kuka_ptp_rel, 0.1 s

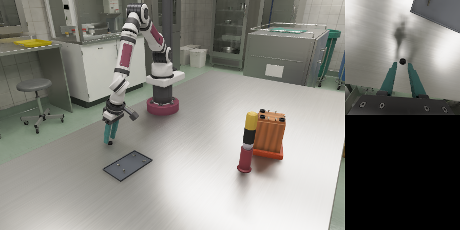R joints 73 45 104 -41 44 110, 43 -399 28, -31 -5 -95, 17 -98 0, 30. Camera 745 -935 530, -53 73 -43, 81 59 0

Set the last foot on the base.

PTP_REL {A1 0.04, A2 0.39, A3 -0.09, A4 -0.12, A5 -0.32, A6 0.31}
